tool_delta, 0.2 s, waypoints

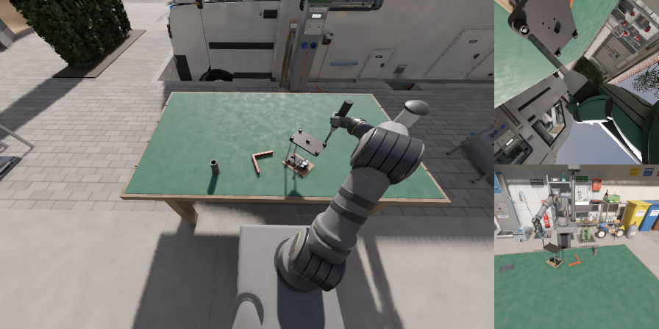R 392 454 590, 30 12 95, -95 14 28, 0, tips 30 52 87, 16 28 62, 5 28 61. Base. Head 1 55. Camera 799, 0 82 58, 100 0 0

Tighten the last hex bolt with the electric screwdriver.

R491498501500501500500t498510493i501510482m500510485 B500500500
